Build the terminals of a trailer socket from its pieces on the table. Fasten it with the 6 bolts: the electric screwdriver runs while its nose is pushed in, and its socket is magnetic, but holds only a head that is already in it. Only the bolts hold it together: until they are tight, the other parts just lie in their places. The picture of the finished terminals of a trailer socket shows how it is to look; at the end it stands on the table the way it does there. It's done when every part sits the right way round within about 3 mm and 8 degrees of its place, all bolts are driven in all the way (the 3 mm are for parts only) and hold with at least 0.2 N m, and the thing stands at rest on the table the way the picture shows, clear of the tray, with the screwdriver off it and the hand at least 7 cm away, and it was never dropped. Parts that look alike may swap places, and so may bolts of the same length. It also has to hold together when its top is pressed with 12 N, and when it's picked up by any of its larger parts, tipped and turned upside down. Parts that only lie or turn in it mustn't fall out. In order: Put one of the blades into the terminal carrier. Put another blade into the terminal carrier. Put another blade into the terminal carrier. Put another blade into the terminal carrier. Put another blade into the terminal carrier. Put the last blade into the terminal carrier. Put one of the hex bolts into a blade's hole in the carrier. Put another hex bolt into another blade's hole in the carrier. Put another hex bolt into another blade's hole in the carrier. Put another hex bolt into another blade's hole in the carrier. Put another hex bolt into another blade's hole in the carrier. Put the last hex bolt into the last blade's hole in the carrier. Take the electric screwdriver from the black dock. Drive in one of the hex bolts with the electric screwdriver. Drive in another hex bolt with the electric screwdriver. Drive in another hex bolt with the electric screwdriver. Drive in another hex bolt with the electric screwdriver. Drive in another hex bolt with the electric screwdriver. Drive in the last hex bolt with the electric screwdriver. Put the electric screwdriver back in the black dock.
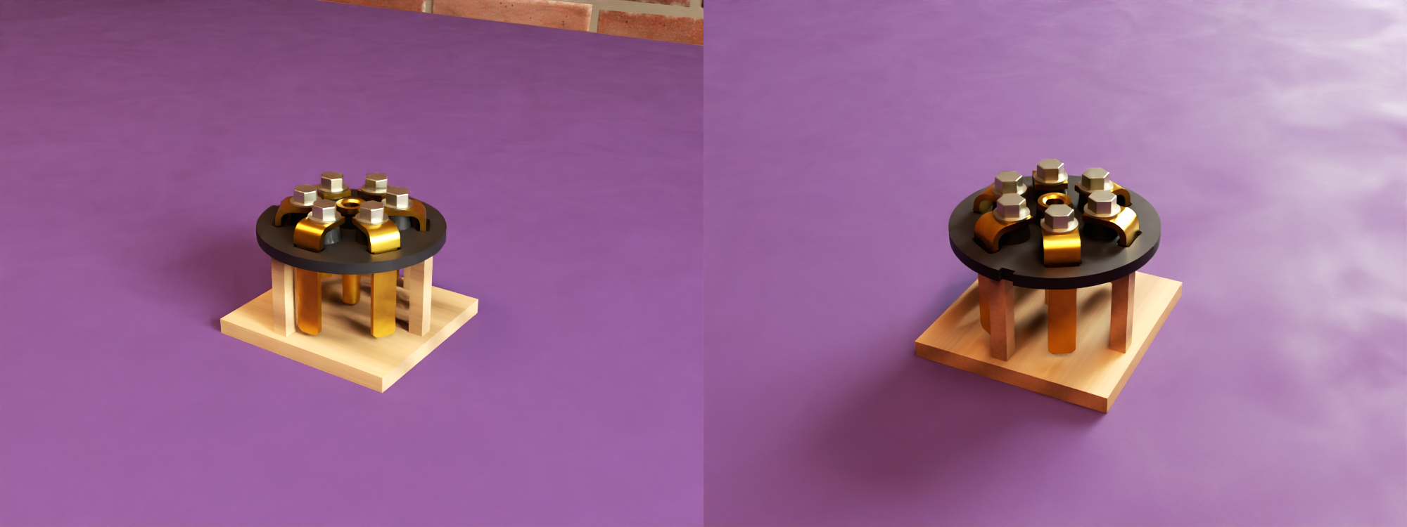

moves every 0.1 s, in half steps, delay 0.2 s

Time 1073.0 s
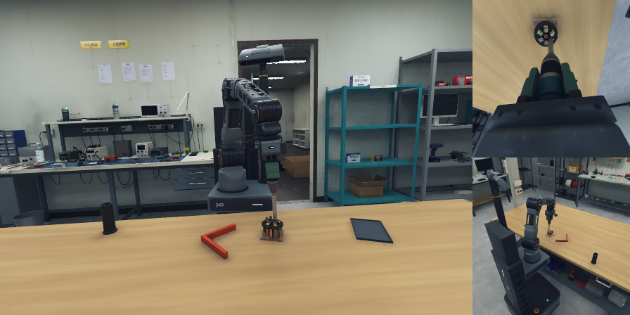C508 R528546426506600503510496599035e500470501

R498514501
R500516500
R500518500
R499522498
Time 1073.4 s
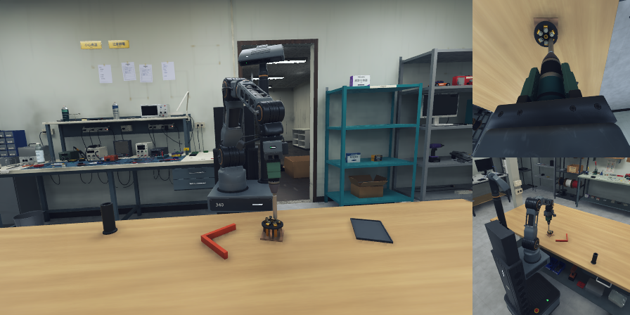C508 R528547427504600500509499600035e501469503

R499526498
R497530499
R498532501
R500534500
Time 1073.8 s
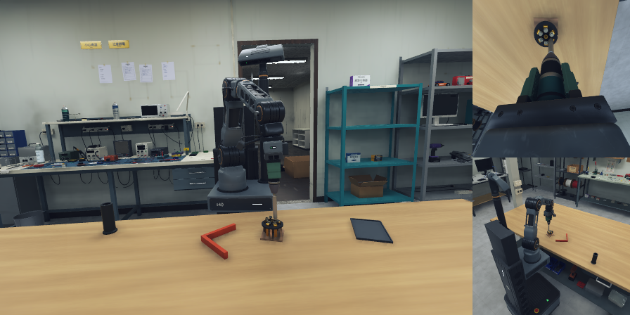C508 R529547427504600500509500600035e501469503

R499536498
R499538498
R499540498
R500540500
